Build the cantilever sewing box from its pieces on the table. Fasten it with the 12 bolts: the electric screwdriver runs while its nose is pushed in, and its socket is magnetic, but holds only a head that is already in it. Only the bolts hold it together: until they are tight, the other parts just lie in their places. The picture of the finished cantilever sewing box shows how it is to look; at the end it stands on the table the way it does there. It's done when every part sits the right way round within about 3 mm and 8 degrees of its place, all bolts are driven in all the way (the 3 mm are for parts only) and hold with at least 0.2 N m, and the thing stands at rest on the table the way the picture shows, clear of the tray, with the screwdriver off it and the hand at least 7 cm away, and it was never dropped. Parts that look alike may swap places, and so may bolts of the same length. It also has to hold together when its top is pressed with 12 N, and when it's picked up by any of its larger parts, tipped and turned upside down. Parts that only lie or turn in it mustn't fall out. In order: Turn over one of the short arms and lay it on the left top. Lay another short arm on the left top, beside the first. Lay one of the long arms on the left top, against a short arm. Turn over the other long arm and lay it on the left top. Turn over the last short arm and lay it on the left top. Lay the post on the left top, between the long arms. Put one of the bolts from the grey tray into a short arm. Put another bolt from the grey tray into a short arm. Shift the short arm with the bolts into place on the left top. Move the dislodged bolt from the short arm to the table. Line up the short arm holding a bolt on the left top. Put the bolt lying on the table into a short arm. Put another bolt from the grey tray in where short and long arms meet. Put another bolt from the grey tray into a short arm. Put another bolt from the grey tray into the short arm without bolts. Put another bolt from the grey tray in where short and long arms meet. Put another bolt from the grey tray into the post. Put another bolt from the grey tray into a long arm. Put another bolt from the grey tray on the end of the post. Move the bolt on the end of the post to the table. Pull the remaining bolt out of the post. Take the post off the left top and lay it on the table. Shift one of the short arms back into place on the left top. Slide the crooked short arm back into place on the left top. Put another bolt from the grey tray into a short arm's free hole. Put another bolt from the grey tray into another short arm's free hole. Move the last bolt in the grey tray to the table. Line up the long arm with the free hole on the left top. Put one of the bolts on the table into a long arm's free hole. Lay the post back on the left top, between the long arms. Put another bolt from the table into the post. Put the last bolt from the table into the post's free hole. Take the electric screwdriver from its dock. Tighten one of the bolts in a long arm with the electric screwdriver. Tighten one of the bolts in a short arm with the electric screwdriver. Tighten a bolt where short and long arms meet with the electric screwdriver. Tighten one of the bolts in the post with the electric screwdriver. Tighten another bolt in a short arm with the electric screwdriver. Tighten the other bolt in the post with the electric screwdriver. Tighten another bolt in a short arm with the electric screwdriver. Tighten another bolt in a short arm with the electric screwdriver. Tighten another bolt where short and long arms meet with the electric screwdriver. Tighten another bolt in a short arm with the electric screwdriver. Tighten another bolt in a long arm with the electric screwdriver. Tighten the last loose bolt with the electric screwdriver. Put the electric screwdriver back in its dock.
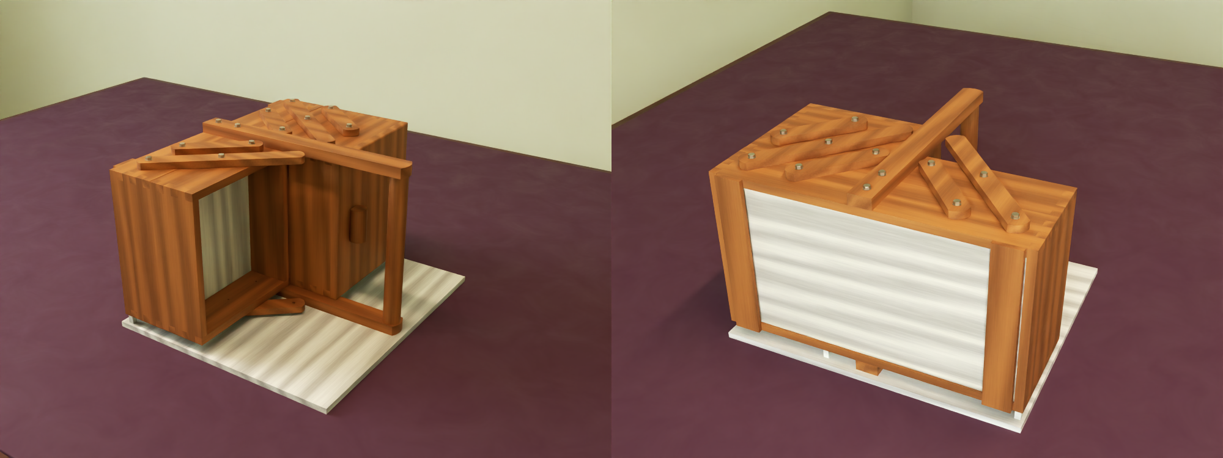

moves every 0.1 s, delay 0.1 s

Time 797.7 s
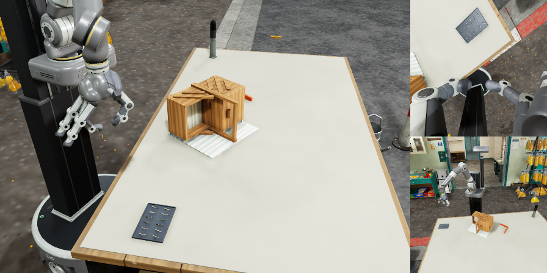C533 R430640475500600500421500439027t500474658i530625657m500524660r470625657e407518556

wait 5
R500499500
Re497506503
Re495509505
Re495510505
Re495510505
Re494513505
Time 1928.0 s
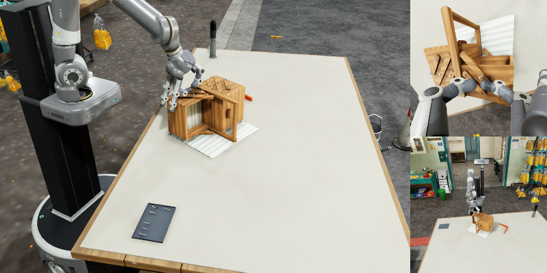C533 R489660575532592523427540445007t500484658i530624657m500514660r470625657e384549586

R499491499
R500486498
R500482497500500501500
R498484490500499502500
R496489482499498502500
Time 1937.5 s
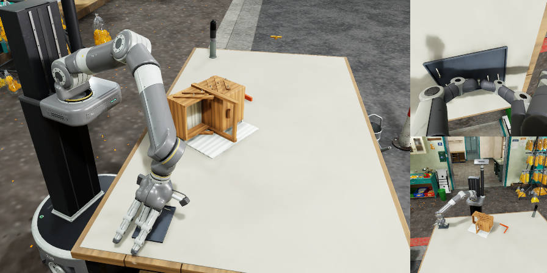C533 R458710449475597497459487410006t500485658i530624657m500514660r470625657e442604536

R500502500
R499502500
R499502500
R500503500
R500504500t500499501
R500500500
Rt500498502
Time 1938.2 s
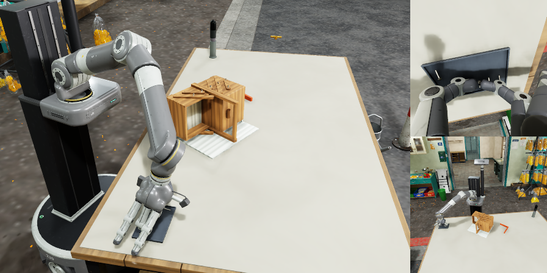C533 R458712449476597497459487410005t500486657i530624657m500514660r470625657e442605536

hold
hold
hold
hold
Rt500498502
hold
Rt500497502
hold
hold
hold
hold
hold
hold
hold
hold
R500501500
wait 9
R500501501
R500501502t500501501m500498500
R499501502t500504500m500495500
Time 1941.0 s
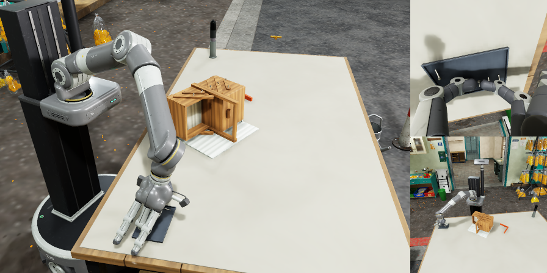C533 R458711449476597497459487410007t500484658i530624657m500514660r470625657e442605536

Rt500505500
Rm500495500
Rt500501500m500496500
Rt500500499i500498501m500497498r500499501
Rt500501498i500493506m500496497r500495504
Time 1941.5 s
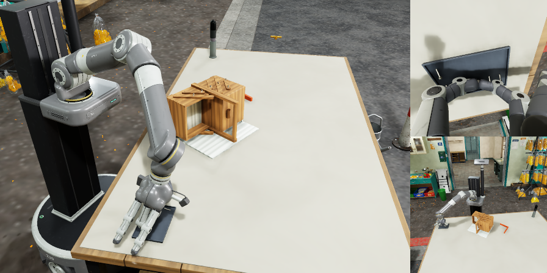C533 R458711450476597497459487410000t500487658i530624657m500510661r470625657e442604537

R500500501i500493506r500493506
R500498501i500492506r500493506
R500495500i500492506r500492506
R500493500i500492506r500494504
R501490500i500492505r500497502
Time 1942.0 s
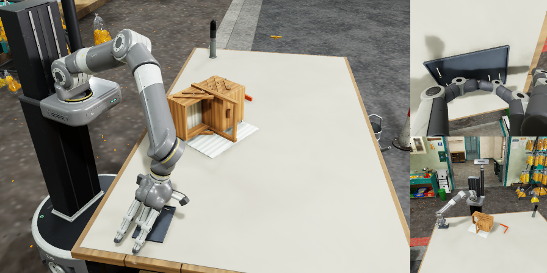C533 R458710450475597497459487410000t500487657i530614666m500509659r470615665e442604537

R501488500i500494504r500496503
R500489500r500494504
R500491500i500498501r500495503
R500494500i500498501r500498501
Rr500498501
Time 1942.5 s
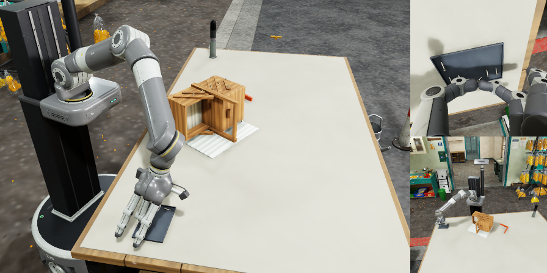C533 R458705450476597497459487410000t500487657i530606670m500508659r470608670e441601538

Rr500497501
hold
Re494496495
hold
hold
hold
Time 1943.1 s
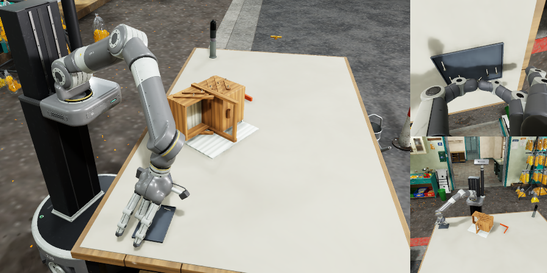C533 R458704450475597497459487410000t500487657i530605671m500508659r470605671e440600537

hold
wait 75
Rr500501500
Ri500501499m500499500r500502499
R500499501500499500500t500501500i500502499r500503499
R500496503500498499500i500503498r500503498
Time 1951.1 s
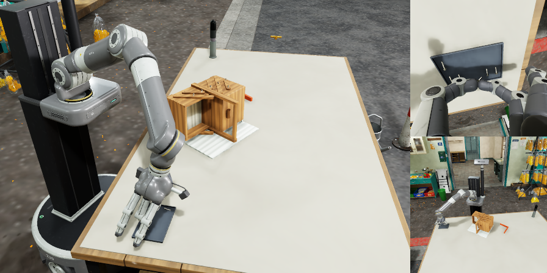C533 R458704450475597497459487410000t500487657i530606671m500508659r470606670e440600537

R502492508500494499500i500504498r500503498
R504488516500488498500i500503498r500503498
R506485525501482497500i500503498
R508482533502477496500r500502499
R509481538502473495500i500502499r500502499
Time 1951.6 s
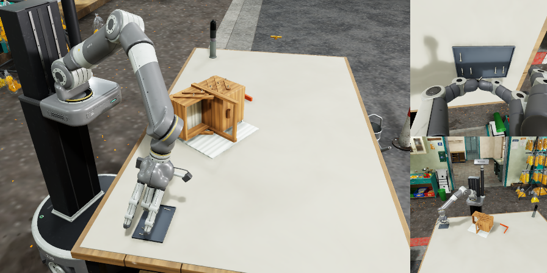C533 R460699459481598493481489403000t500487658i530610668m500509659r470611668e437590544

R509480541503471495500
R509479541504470496500i500501499
R509479540504470497500
R510480540505470497500
R510480539506470497500
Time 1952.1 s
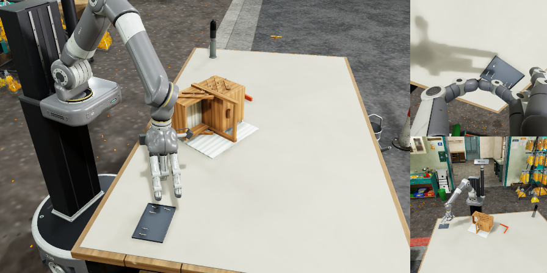C533 R466687482495599491537494407000t500487658i530612667m500509659r470612667e423570557

R510480538506470498500i500501500
R511480540505470499500
R511480541505470500500
R511479540504470500500
R511480539502470500500
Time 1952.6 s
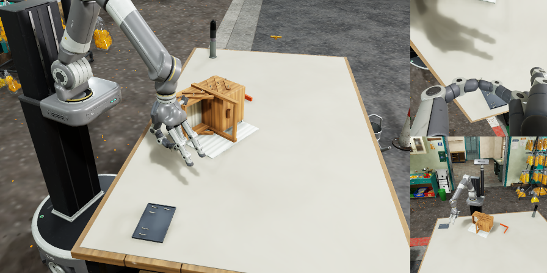C533 R473676505501600499583499444000t500487658i530613666m500509659r470612667e410560565

R510481540501469501500
R510481541501469501500
R511480541501469501500
R512479541501469501500
R511480541501470501500
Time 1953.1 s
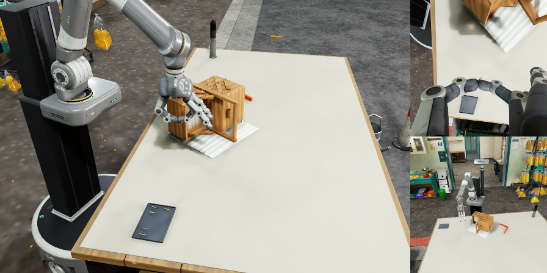C533 R479665528500600500600500502000t500487658i530613667m500509659r470612667e401554573

R510481541500470501500
R510483540500469503500
R511485540499470504500
R511487540497471505500
R510488541495470506500
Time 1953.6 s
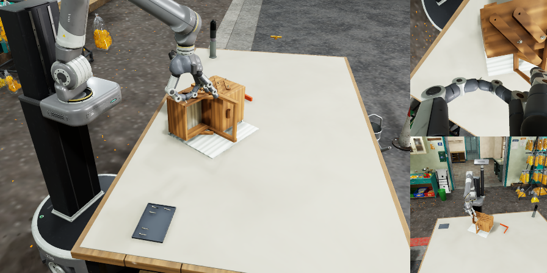C533 R484655551496600497581505558000t500487658i530613667m500509659r470612667e397552579

R511490541494470507500
R511492541493471506500
R510492541492471505500
R509491541491471504500
R509491541491471503500
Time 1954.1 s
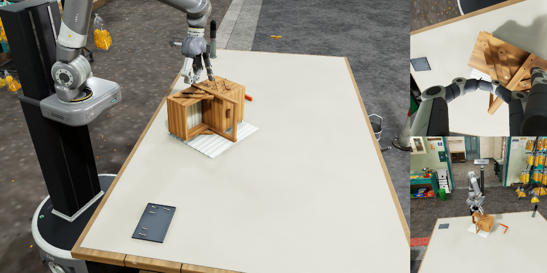C533 R490650574492598480534522591000t500487658i530613667m500509659r470612667e401553584

R509493540491471501500
R508496538491472500500
R507501534491475500500
R506509528493479499500
R505517520496485499500
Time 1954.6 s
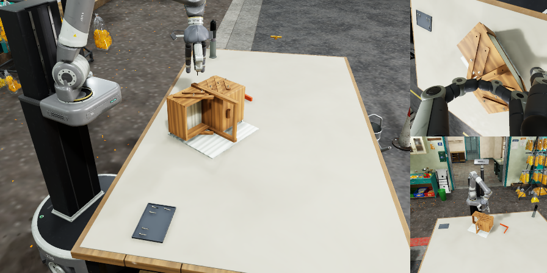C533 R494648594505592461484539591000t500487658i530613667m500509659r470612667e401553591

R503523511498491499500
R501524504499496499500
R500517501
R500510500
R500505500
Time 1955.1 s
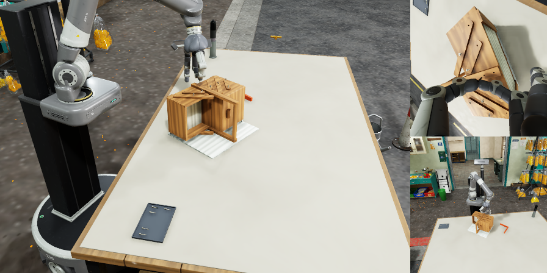C533 R496659598511591459474542587000t500487658i530613667m500509659r470612667e404554593

R500502500
hold
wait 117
R500502500
R499505501
hold
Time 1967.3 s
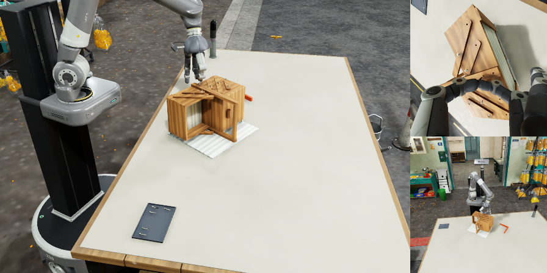C533 R496660598511591459474542587000t500487658i530613667m500509659r470612667e405555593

R499501500
hold
hold
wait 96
R500501500
R500503500
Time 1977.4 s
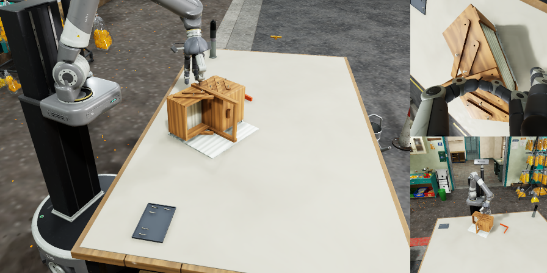C533 R495661598511591459474542587000t500487658i530613667m500509659r470612667e405555593

R500503500
hold
hold
hold
hold
